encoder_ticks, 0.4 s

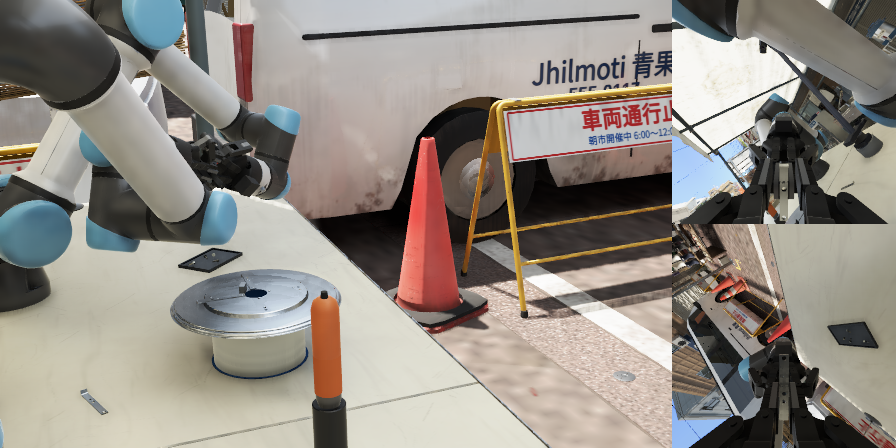R joints 54 34 102 204 93 -48, 421 272 234, 59 71 -38, -68 19 -70, 9. L joints -23 38 94 18 65 -60, 437 328 234, -59 -71 37, -68 20 -70, 24. Camera 213 -1107 557, 29 91 -30, 95 -32 -4
2658,2435,3210,4367,3108,1500,9,1781,2479,3121,2248,2789,1365,24

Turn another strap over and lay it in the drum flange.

2639,2361,3265,4261,3114,1612,7,1766,2477,3105,2232,2803,1372,24
